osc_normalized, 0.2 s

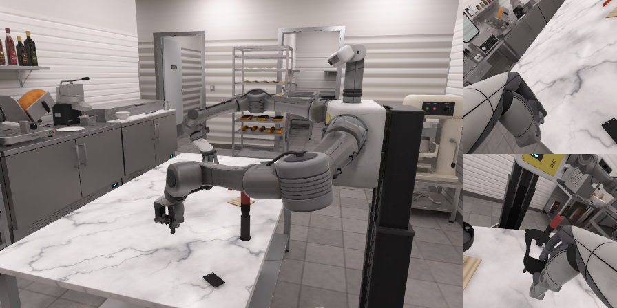R 640 -133 987, -9 -8 -99, -80 60 2, 15, tips 16 28 122, 18 72 123, 7 48 70, -11 46 62. L 564 420 955, 0 0 -100, -82 57 0, 0, tips 22 -47 87, 19 -51 134, 7 -47 80, -11 -43 71. Base. Camera 130 1226 1424, 28 -93 -24, -96 -29 0

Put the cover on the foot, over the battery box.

[0.000, -0.002, 0.000, 0.000, 0.000, 0.000, 0.99, 0.000, 0.000, 0.000, 0.000, 0.000, 0.000, 0.000, 0.000, 0.000, 0.000, 0.000, 0.000, 0.000, -0.002, 0.001, 0.000, 0.000, 0.000, 1.00, 0.000, 0.000, 0.000, 0.000, 0.000, 0.000, 0.000, 0.000, 0.000, 0.000, 0.000, 0.000, 0.005, -0.278, 0.002]
